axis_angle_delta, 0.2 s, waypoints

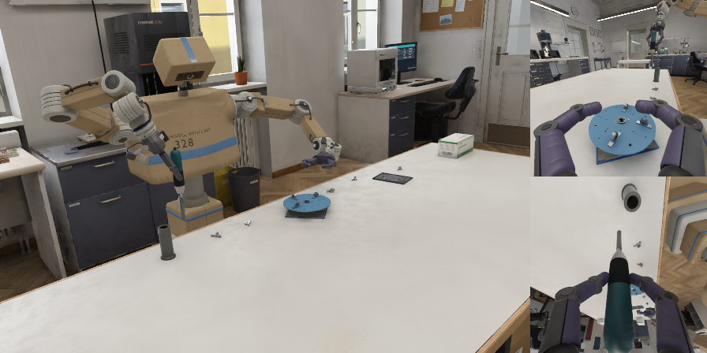R 414 -264 272, 12 42 -90, -96 29 1, 24, tips 0 -20 145, 0 21 146. L 398 333 148, 42 -91 0, -91 -42 0, 44, tips 0 30 130, 0 -30 130. Base. Camera 1534 -825 643, -74 59 -31, 64 77 -7

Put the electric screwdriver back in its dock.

right position: -1.7 -2.6 0.0; rotation: -0.53 0.09 0.84 1.0; gripper: 0.9; thumb: 0.0 2.8 -1.4; index: 0.0 -4.0 -2.2
left position: 0.0 0.0 0.0; rotation: -0.36 0.79 0.50 0.4; gripper: 4.4; index: 0.0 0.0 0.0
